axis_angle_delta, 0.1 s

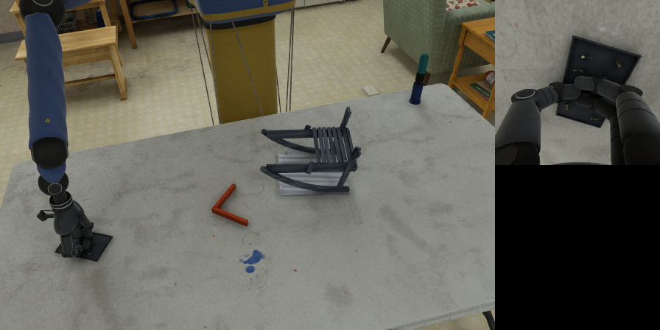R 829 -718 4, 11 -3 -99, -95 28 -11, 0, tips 0 -7 157, 15 4 158, -15 5 158. Base. Camera 1747 -315 1038, -74 11 -66, 21 98 -7

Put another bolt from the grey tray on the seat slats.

position: 0.0 -0.1 0.1; rotation: -0.86 -0.52 -0.01 0.1; thumb: 0.0 0.3 -0.1; index: 0.0 -0.2 -0.1; middle: 0.0 -0.2 -0.1
